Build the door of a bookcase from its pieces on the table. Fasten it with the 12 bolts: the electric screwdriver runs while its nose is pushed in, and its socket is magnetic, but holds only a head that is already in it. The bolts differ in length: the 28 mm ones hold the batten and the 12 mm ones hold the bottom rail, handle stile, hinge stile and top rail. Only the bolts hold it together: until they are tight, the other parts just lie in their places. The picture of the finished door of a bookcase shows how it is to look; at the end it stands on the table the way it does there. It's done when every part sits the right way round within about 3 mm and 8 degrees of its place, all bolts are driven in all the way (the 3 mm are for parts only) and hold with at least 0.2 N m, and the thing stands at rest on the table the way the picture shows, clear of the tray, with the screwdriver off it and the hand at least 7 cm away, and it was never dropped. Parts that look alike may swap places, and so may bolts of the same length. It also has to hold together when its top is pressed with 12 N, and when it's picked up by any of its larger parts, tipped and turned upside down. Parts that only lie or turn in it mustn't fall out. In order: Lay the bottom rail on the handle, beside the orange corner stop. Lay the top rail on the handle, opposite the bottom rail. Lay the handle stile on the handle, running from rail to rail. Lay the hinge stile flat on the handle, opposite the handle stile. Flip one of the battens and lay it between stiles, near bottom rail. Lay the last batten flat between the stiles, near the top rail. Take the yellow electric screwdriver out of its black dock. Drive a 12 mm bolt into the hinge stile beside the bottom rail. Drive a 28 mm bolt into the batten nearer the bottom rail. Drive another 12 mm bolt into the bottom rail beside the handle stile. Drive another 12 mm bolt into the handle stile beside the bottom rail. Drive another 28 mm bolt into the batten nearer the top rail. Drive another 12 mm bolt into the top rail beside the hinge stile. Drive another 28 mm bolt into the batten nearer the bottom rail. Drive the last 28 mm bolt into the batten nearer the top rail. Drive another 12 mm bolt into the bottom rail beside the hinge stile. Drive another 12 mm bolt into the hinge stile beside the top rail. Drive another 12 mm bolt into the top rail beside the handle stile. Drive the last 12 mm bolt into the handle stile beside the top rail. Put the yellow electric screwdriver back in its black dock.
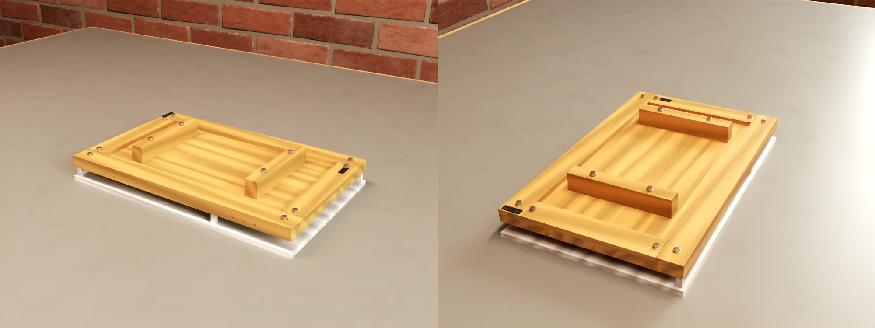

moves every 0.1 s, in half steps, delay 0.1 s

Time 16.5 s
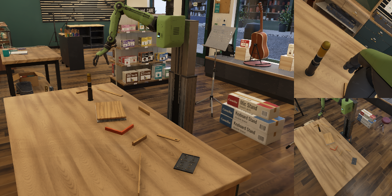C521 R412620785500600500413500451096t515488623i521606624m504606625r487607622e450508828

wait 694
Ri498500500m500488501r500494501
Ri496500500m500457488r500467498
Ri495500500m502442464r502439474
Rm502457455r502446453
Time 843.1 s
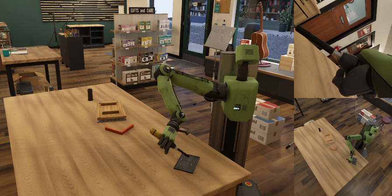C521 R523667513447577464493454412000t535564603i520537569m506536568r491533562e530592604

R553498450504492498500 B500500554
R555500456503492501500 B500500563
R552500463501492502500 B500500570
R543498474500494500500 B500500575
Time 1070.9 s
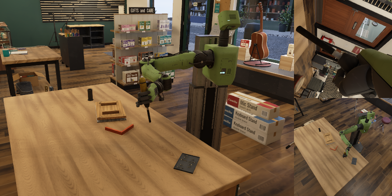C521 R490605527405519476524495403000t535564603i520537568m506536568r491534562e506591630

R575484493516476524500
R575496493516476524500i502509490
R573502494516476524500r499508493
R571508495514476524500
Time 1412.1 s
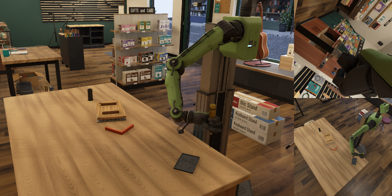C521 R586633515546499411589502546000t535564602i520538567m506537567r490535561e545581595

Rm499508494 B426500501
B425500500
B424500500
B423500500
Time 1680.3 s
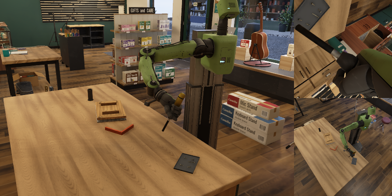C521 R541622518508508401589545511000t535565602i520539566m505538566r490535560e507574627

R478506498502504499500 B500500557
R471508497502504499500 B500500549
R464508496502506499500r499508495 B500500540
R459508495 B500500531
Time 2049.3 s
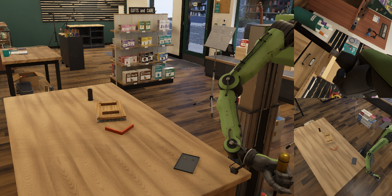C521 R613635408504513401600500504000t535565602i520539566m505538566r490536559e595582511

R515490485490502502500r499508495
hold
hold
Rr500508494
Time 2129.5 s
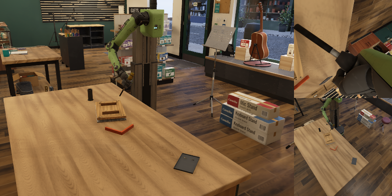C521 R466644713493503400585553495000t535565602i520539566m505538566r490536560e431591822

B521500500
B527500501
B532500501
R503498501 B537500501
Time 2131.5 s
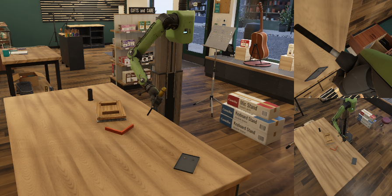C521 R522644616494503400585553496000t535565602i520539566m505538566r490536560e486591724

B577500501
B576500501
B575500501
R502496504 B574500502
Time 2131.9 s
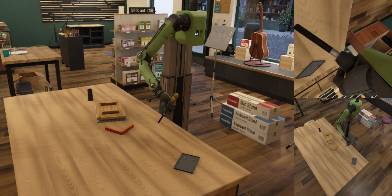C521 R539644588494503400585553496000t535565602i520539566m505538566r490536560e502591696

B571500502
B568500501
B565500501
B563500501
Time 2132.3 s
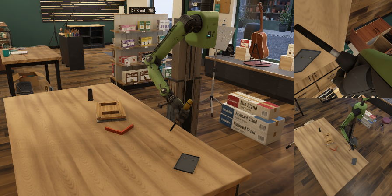C521 R555644562494503400585553497000t535565602i520539566m505538566r490536560e517591670

R499498503 B559500501
R499498503r499508495 B555500501
B551500501
B547500501
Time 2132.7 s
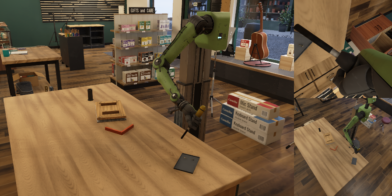C521 R567644540494503400585553497000t535565602i520539566m505538566r490536560e530591648

R495496504 B542500500
R497498503 B537500500
Rr499508494 B532500500
R500496504 B528500500
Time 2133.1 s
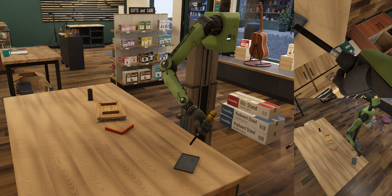C521 R576644524495503400585553497000t535565602i520539566m505538566r490536560e539591632

B522500500
B516500500
B510500500
B505500500
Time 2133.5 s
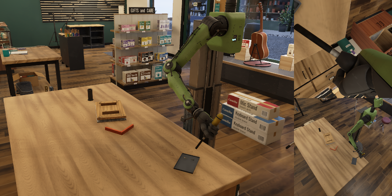C521 R581644516495503400585553497000t535565602i520539566m505538566r490536560e544591624

R496496506 B502500494
R484500502504500500500 B500500480
R460508501507502501500 B500500462
R436514502509504501500 B500500446
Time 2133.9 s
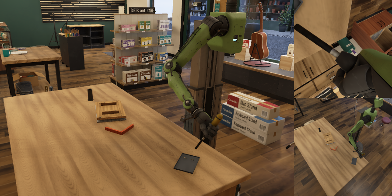C521 R578644516492503400585553495000t535565602i520539566m505538566r490536560e543590624

R428518508511504500500r500507493 B500500435
R437514511508504499500 B500500431
R459508510504504500500 B500500433
R487500505m500508494 B500500439
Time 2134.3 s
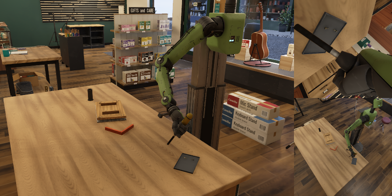C521 R538648530473509404582554482000t535565602i520539566m505538566r490536559e530586639

R514494498500500500500 B500500450
R537490489498498501500 B500500467
R556482479496496502500 B500500485
R567480474494494500500r499508494
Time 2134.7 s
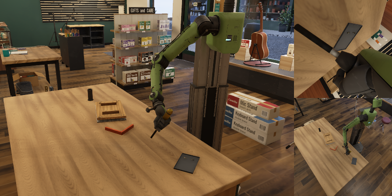C521 R518648545459508409578554469000t535565602i520539566m506538566r491536559e527586654

R563480479494496500500
R542486487496496502500
R520492496498498501500
R507496501
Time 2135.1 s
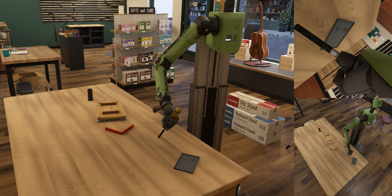C521 R529644541461503408578553468000t535565602i520539566m506538566r490536559e531590654

hold
hold
hold
hold
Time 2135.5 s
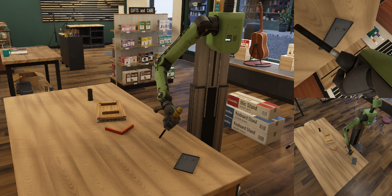C521 R530644540461503408578553468000t535565602i520539566m506538566r490536559e532591654

Rr499508495
R500498500
hold
R508490493498500496500
R519478479493498492500
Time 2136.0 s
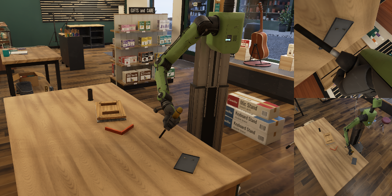C521 R530644540461503408578553468000t535565602i520539566m506538566r490536560e532591654

R531470466488498486500
R542470459485500478500
R549480456482502473500
R552492453482504471500
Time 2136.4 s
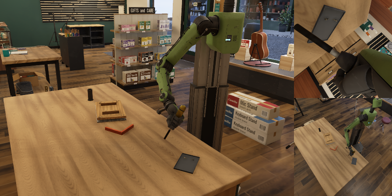C521 R536639534461499408583543464000t535565602i520539566m506538566r490536560e535594651

R553510450484506467500
R555524445486508467500r500508494
R554538448490510470500
R551546455496510474500
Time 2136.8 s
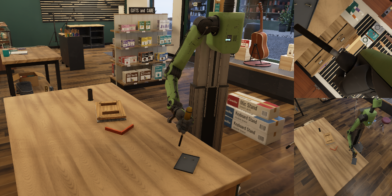C521 R546641523456496410588518456000t535565602i520539566m506538566r490536560e549603642

R542546472502508480500
R531540487505506485500
R519526499
R510510503502500495500
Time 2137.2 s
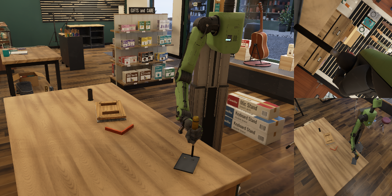C521 R555651516451502413587504451000t535565602i520539566m506538566r491536560e563607631

Rr499508494
hold
hold
hold
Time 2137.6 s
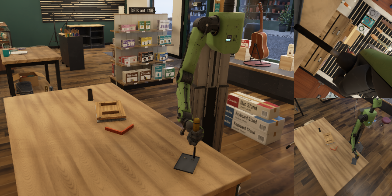C521 R556653516450503413587503450000t535565602i520539566m506538566r490536560e564607630

R501498502
hold
hold
hold
hold
Rm499508495
hold
hold
hold
hold
hold
Rm500508494
hold
hold
hold
Ri500508491
hold
Rm500508494
hold
hold
hold
hold
Ri501508491
hold
Rm501508495
hold
hold
hold
Rr499507494
hold
Rm499508494
hold
hold
hold
hold
hold
Ri501508491
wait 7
Rr499508494
hold
hold
hold
hold
hold
Rr500508494
hold
Rm501508495
hold
hold
hold
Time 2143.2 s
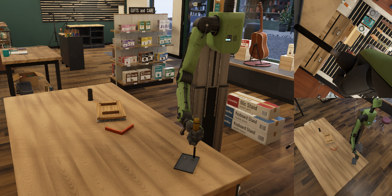C521 R556652516450503413587503450000t535565602i520539566m505538566r490536559e564607630

hold
Rm499508494
hold
hold
Rr499508494
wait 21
Rm500508495
hold
hold
hold
hold
Ri501508492
hold
hold
hold
Rm500508494
hold
hold
hold
hold
hold
hold
hold
Ri500508491
hold
hold
hold
hold
Rr499508495
hold
Ri501508491
hold
hold
Rr499508494
hold
hold
hold
hold
hold
hold
hold
hold
hold
hold
hold
hold
hold
hold
Ri501508491r500507493
hold
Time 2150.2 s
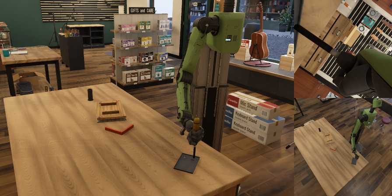C521 R556652516450503413587503450000t535565602i520539566m506538566r490536560e564607630

hold
hold
Rr499508494
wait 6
Rm499508495
hold
Rr499508495
hold
hold
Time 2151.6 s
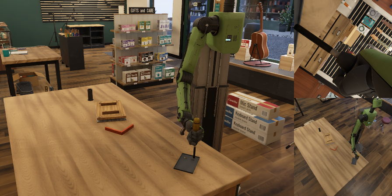C521 R556652516450503413587503450000t535565602i520539566m505538566r490536560e564607630

Rm500508494
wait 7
Rr500508494
hold
hold
Rm500508494
hold
hold
hold
hold
hold
Ri501508492
Rr499508494
hold
Rm501508494
hold
hold
Rm500508494
hold
hold
Rm499508494
hold
hold
Ri500508491
hold
hold
hold
hold
hold
Ri501508491
hold
R494502500502500499500
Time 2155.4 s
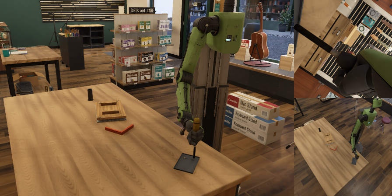C521 R556652516450503413587503450000t535565602i520539566m505538566r490536560e564607630

R480512499503502501500
R476516499503504501500
R484516498r499507494
R494512500
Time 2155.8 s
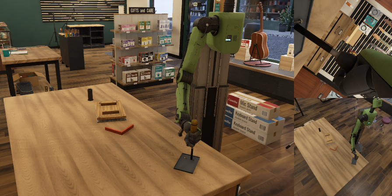C521 R553655516449504414586504449000t535565602i520539566m505538566r490536560e564607628

R502504504
R505500507
R505500507
R504498505
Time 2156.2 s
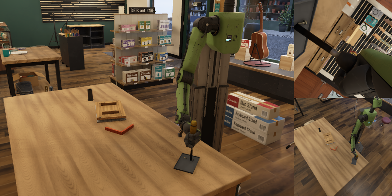C521 R553656516449504414586504449000t535565602i520539566m505538566r490536559e564606627

R501494502
R502488499501500497500m501508495
R507480497503500492500
R519486499508500484500
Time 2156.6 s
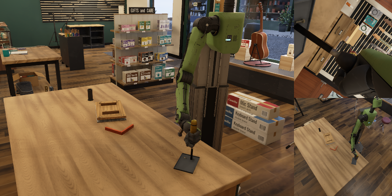C521 R553655516449505414586503449000t535565602i520539566m506538566r490536559e564607628

R528498499512504476500
R534510499516504470500
R537514500515506468500
R539512501515506468500m499508494
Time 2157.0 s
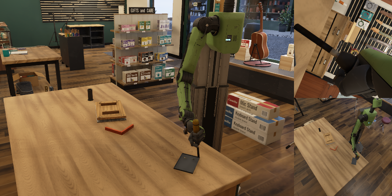C521 R559656516449521416584493447000t535565602i520539566m506538566r490536560e564608631

R538510502515506468500
R538508504515508468500
R539508506517508467500
R537508506516508470500
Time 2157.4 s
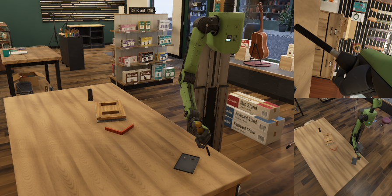C521 R566659516452541422578480441000t535565602i520539566m505538566r490536559e568609631

R532506504513506473500
R523504504508504482500
R512500504
hold
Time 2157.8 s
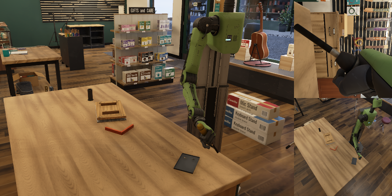C521 R572661517456553428572472436000t535565602i520539566m505538566r490536559e571610632

R502498504502500499500i501508492
Rr500508494
hold
hold
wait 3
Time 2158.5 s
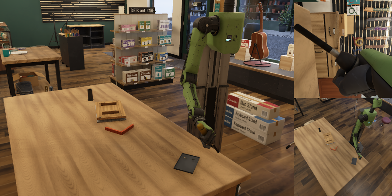C521 R572661517456554428572473436000t535565602i520539566m505538566r490536560e571610632

hold
hold
hold
Rr499508494
Ri501508491m500508495
hold
hold
hold
hold
hold
hold
Rm500508494
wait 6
R502498499502500499500
R504502490509504501500
R505504481518506501500
R506504474526510500500
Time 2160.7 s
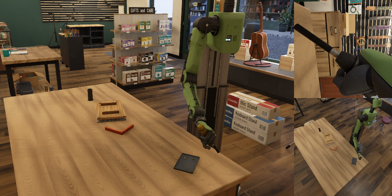C521 R572662516455556431571475434000t535565602i520539566m506538566r490536559e571610631

R509504470530510500500
R512502471534510499500
R514498477534510499500
R515494483532508500500
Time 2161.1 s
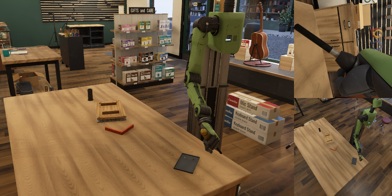C521 R573663510450569448566491425000t535565602i520539566m506538566r490536559e575608622

R514492488528506499500
R512492493521504498500
R511492495514504498500r499508494
hold
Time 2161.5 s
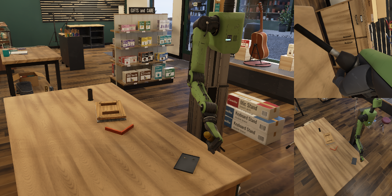C521 R575663508448577463562505422000t535565602i520539566m506538566r490536559e578605614

R504496500
hold
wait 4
Ri500508491
hold
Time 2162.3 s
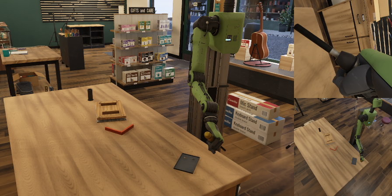C521 R576662508448578465562506421000t535565602i520539566m506538566r490536559e579604613

hold
hold
hold
Ri501508491
hold
hold
hold
hold
hold
hold
hold
hold
hold
hold
hold
hold
hold
hold
hold
hold
hold
hold
hold
Ri501508491
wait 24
Rr500508495
hold
hold
hold
hold
Rr499508494
hold
hold
hold
hold
R503498503500498500500
R499498509497494503500
R498496516493490509500
R495492524489484515500
